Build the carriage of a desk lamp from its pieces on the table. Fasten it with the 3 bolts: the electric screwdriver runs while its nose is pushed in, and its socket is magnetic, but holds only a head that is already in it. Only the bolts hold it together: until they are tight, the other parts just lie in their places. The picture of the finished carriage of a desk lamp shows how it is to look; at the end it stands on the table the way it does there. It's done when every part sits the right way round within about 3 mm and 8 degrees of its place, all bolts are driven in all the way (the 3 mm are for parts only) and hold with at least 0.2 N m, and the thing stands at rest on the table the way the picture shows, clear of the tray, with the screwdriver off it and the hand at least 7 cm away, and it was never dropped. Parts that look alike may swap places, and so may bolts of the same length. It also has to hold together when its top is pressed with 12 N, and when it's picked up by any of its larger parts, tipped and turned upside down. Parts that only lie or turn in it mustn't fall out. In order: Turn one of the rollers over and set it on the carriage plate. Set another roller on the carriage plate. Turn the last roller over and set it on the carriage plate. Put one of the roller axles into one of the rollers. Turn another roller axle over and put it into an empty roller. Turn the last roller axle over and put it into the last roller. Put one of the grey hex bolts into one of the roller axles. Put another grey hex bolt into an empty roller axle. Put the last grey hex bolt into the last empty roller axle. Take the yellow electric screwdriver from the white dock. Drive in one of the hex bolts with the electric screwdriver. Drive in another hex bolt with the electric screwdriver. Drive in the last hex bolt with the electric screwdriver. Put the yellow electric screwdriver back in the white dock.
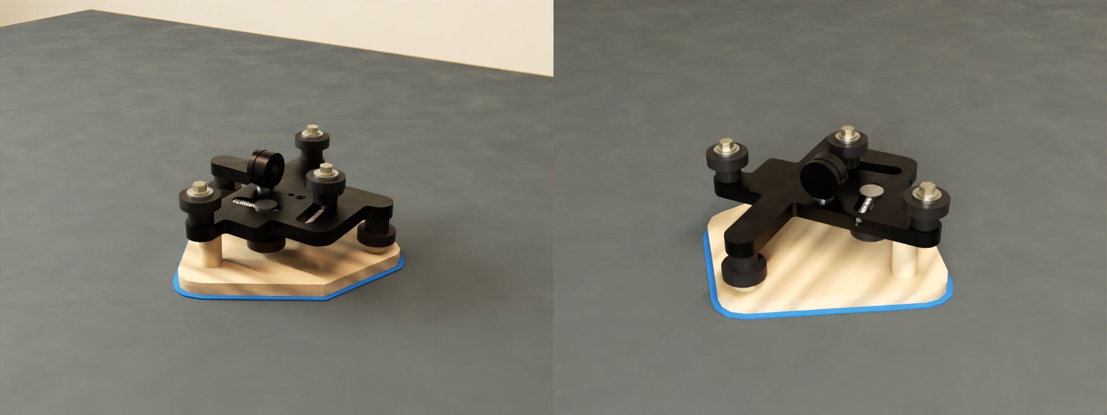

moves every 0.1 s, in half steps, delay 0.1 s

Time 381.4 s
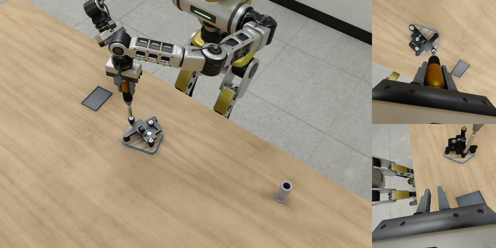C553 R447763532549578462439499421018e419722625 L455749476500600500404500529034e526709475

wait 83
L500500500
L500502500
L500504500
L502504499
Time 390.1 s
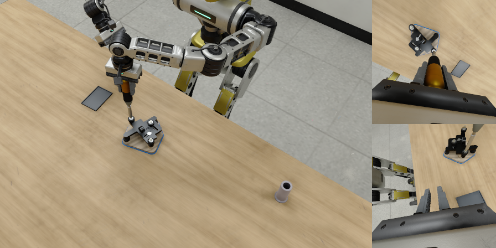C553 R447763532549578462439499421018e419722625 L455750476500600500404500529034e526709475

L502506499
L500504500
L501502502
L501502502
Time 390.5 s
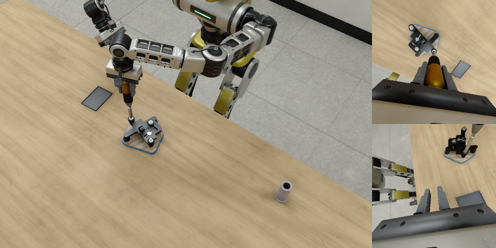C553 R447763532549578462439499421018e419722625 L455751476500600499404500529034e527710474

L500502500
hold
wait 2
L500504500
L500508500
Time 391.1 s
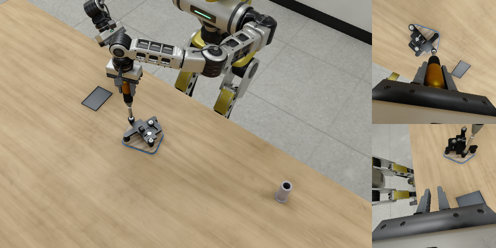C553 R447763532549578462439499421018e419722625 L455751476500600499404500529034e527710474

L500512500
L500512500
L500510500
L500508500
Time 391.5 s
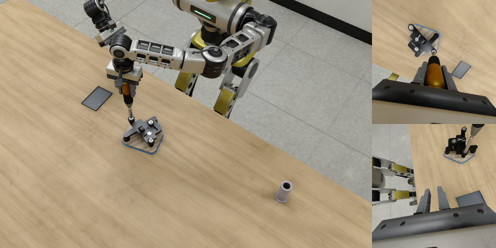C553 R447763532549578462439499421018e419722625 L455753476500600499404500529034e527711474

L500510500
L499510498
L499510498
hold
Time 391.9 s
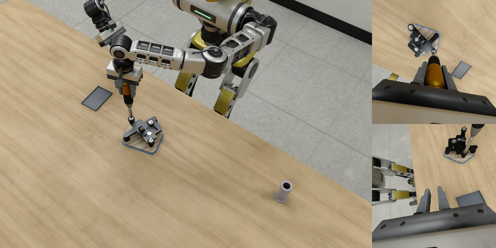C553 R447763532549578462439499421018e419722625 L455753476500600500404500529034e527711474

hold
L500508500
hold
hold
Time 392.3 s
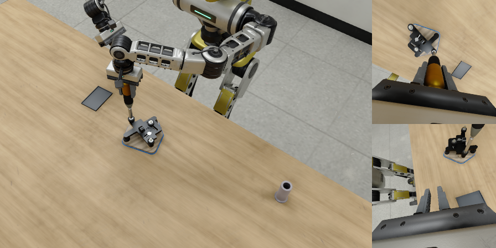C553 R447763532549578462439499421018e419722625 L455753476500600499404500529034e527711474

L500510500
L500512500
hold
L499512498
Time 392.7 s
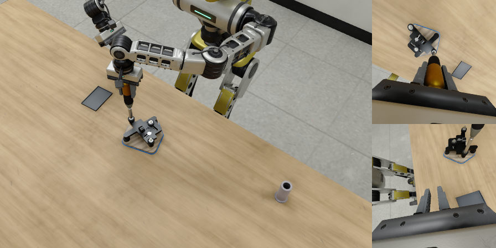C553 R447763532549578462439499421018e419722625 L455754476500600499404500529034e527711474

L499514498
hold
hold
L500514500
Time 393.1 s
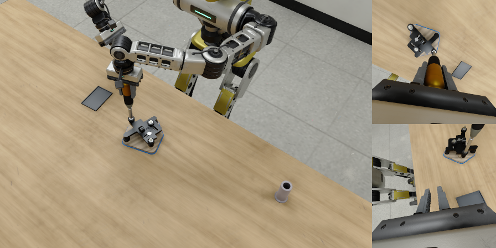C553 R447763532549578462439499421018e419722625 L455754476500600499404500529034e527711474

hold
L499516498
hold
hold
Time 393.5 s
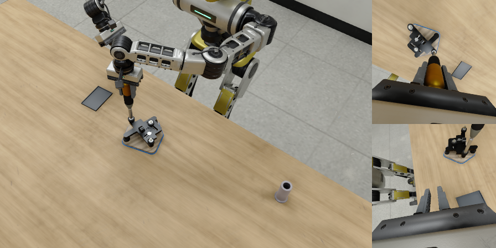C553 R447763532549578462439499421018e419722625 L455754476500600499404500529034e527711474

hold
hold
hold
hold
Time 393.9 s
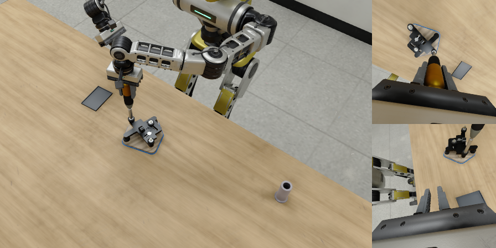C553 R447763532549578462439499421018e419722625 L455754476500600499404500529034e527711474

L500514500
hold
L499514498
L499514498
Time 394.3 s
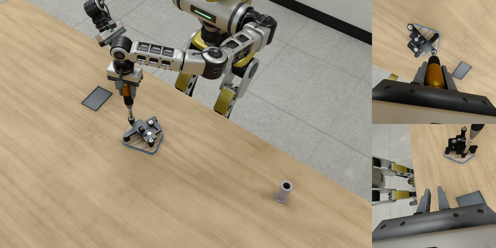C553 R447763532549578462439499421018e419722625 L455755476500600499404500529034e527712474

hold
L500516500
hold
hold
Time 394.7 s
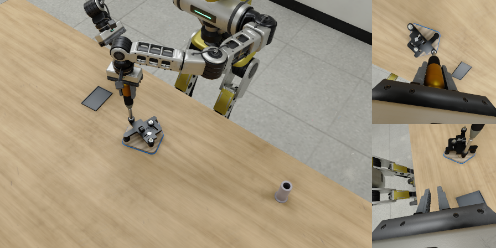C553 R447763532549578462439499421018e419722625 L455755476500600499404500529034e527712474

hold
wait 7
L499514498
L499512498
L500508500
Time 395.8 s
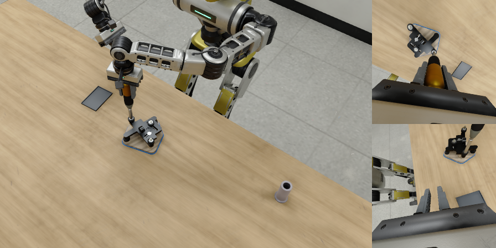C553 R447763532549578462439499421018e419722625 L455755476500600499404500529034e527712474

L500500500
L500490500
L500476500
L504466494
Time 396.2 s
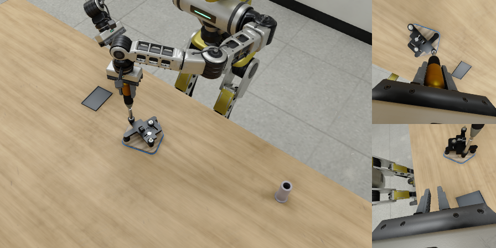C553 R447763532549578462439499421018e419722625 L455753476500600500404500529034e527711474

L512454487
L524464472
L536478452
L545490443
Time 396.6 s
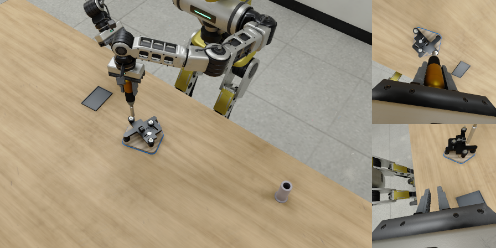C553 R447763532549578462439499421018e419722625 L460746470500600500404500529034e531707471

L551496436
L553500435
L551502436
L542504446
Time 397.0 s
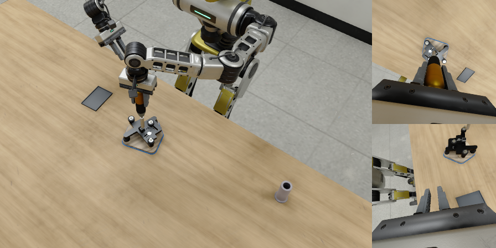C553 R447763532549578462439499421018e419722625 L471746456500600500404500529034e541708464

L529510459
L519514476
L509514490
L503510497
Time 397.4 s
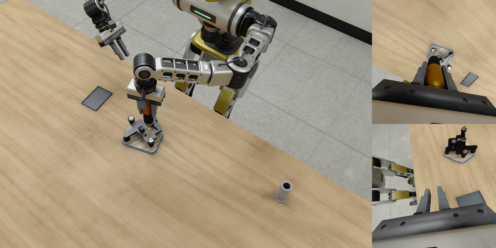C553 R447763532549578462439499421018e419722625 L475749450500600500404500529034e545710462

L500504500
hold
hold
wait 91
L501502502
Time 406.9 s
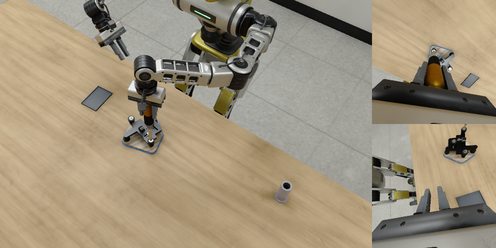C553 R447763532549578462439499421018e419722625 L475749450500600500404500529034e545710462

L501504502
L500506500
L500504500
hold
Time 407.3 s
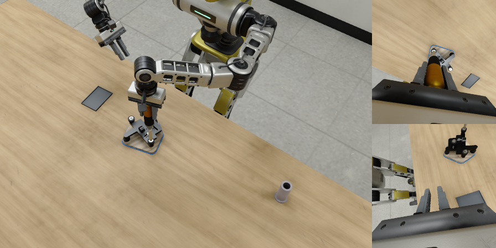C553 R447763532549578462439499421018e419722625 L475751450500600500404500529034e546711462

L502500499
hold
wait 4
L500506500
L500510500
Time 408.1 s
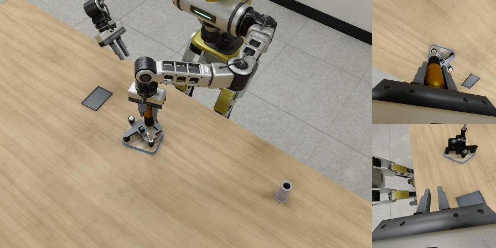C553 R447763532549578462439499421018e419722625 L476751450500600500404500529034e546711461

L500514500
L500514500
L500512500
L499514498
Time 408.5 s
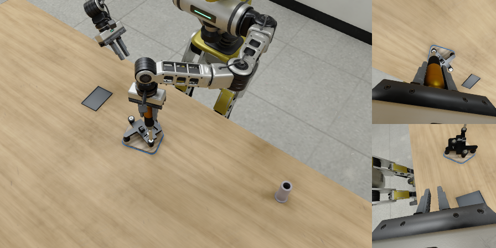C553 R447763532549578462439499421018e419722625 L476752450500600500404500529034e546712461

hold
L497516499
hold
hold
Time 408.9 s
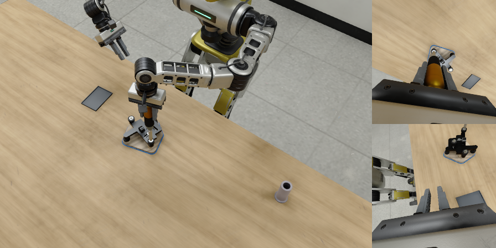C553 R447763532549578462439499421018e419722625 L475753450500600499404500529034e546712461

hold
L500508500
hold
L500510500
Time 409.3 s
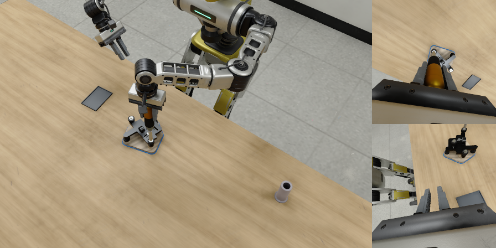C553 R447763532549578462439499421018e419722625 L476753450500600499404500529034e546712461

L500514500
L500514500
L500514500
L500514500
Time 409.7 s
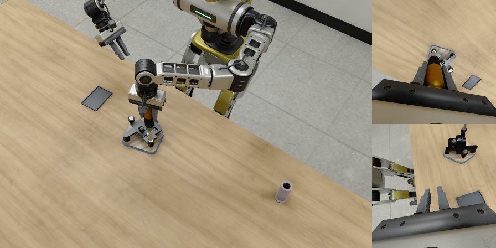C553 R447763532549578462439499421018e419722625 L476753450500600499404500529034e546712461

L500516500
hold
L499516498
L499518498
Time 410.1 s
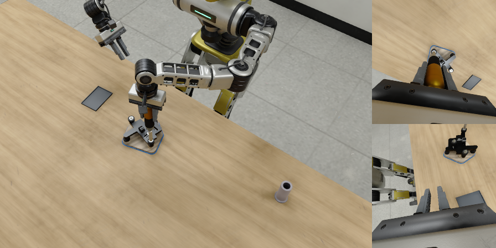C553 R447763532549578462439499421018e419722625 L476754450500600499404500529034e546712461

hold
hold
L500516500
hold
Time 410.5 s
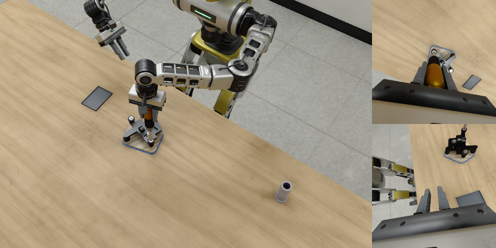C553 R447763532549578462439499421018e419722625 L476754450500600499404500529034e546713461

L500516500
hold
L499516498
hold
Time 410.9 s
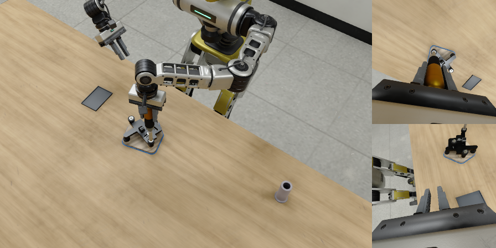C553 R447763532549578462439499421018e419722625 L476754450500600499404500529034e546713461

L500516500
L500518500
hold
hold
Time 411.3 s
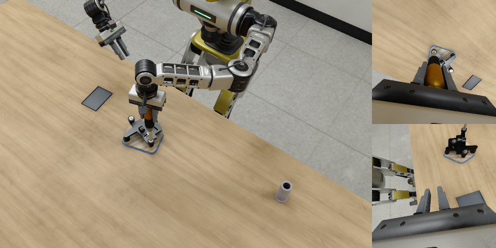C553 R447763532549578461439499421018e419722625 L476754450500600499404500529034e546713461

hold
hold
hold
hold
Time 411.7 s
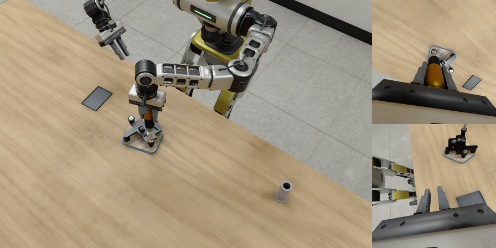C553 R447763532549578462439499421018e419722625 L476755450500600499404500529034e546713461

hold
L500516500
L500516500
hold
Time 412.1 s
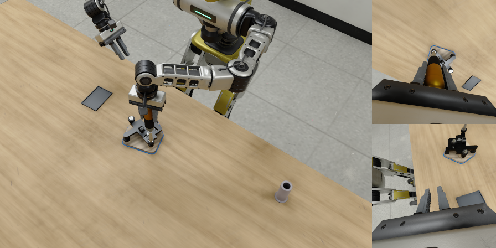C553 R447763532549578462439499421018e419722625 L476755450500600499404500529034e546713461

hold
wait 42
L500514500
L500508500
L500500500
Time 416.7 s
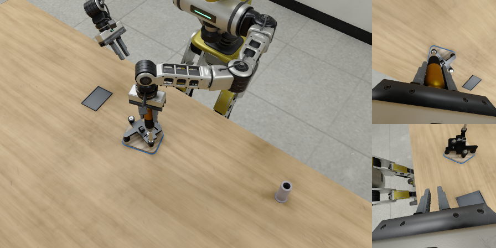C553 R447763532549578462439499421018e419722625 L476755450500600499404500529034e546713461

L500486500
L502474499
L515462494500498500500
L532456488500496500500
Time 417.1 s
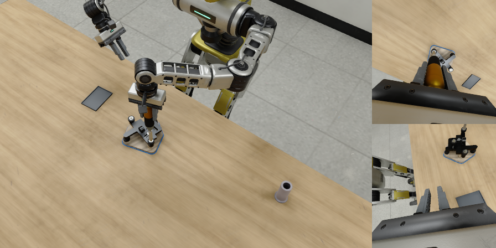C553 R447763532549578462439499421018e419722625 L477750450500600499404500528034e547711461

L554466478500496500500
L572478471500494500500e569484478
L587486465500492500500
L597490461502492499500
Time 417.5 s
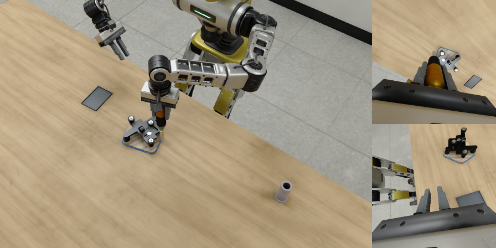C553 R447763532549578462439499421018e419721625 L491744444500600499403500524034e561708457

L598496461502492499500
L598496461500492500500
L598494461499492498500
L598494461499492498500
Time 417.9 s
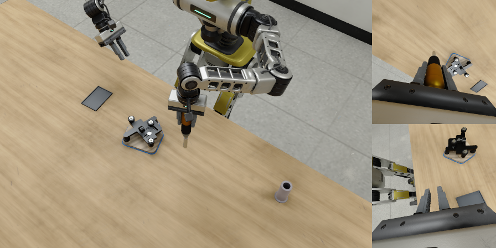C553 R447763532549578462439499421018e419722625 L512744435500600499402500518034e579710455

L598494459500492500500
L598494459500490500500e575502512
L598494459502490499500
L598494461502492499500
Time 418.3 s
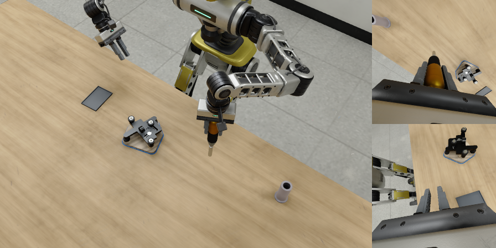C553 R447763532549578462439499421018e419722625 L534743426500600500401500511034e595711457

L600494460500492500500
L600494460497492499500
L598494459499492498500
L598494459500490500500
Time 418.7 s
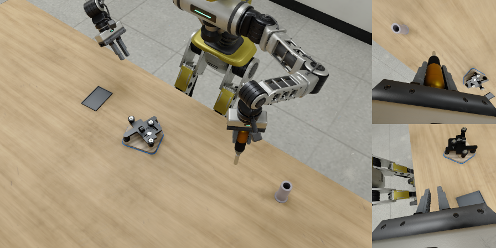C553 R447763532549578462439499421018e419722625 L555742418500600500400500506034e607713461

L598496459500490500500
L598494459500492500500
L598494459499492498500
L597496461499492498500
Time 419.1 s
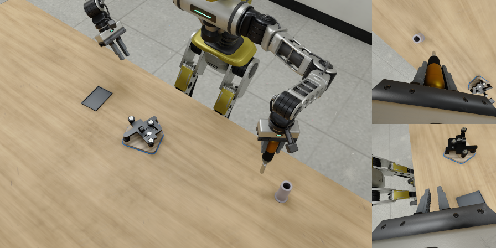C553 R447763532549578462439499421018e419722625 L577742409500600500400500499034e614714465

L582506469500492500500
L565518473500494500500
L544532481
L524544491499498498500
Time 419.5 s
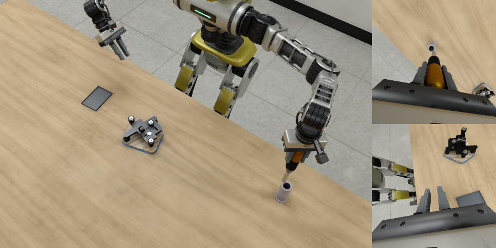C553 R447763532549578462439499421018e419722625 L592747403500600500400500495034e616715466

L509552496
L501556497
L500556500
L500552500
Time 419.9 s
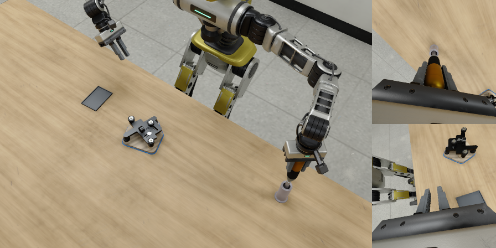C553 R447763532549578462439499421018e419722625 L593759402501600500400501494034e619718468

L500546500
L498538501
L500528500
L500520500
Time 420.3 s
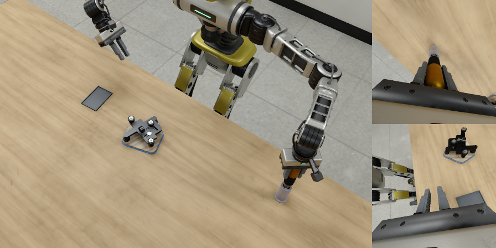C553 R447763532549578462439499421018e419722625 L593767402501600500400501494034e620720468

L500512500
L500506500
hold
hold
hold
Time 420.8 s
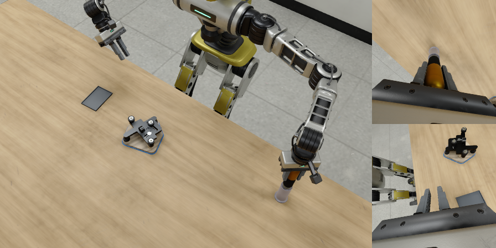C553 R447763532549578462439499421018e419722625 L593769402501600500400501494034e620721468

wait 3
L500502500498500501520
hold
L501502502500500500500
hold
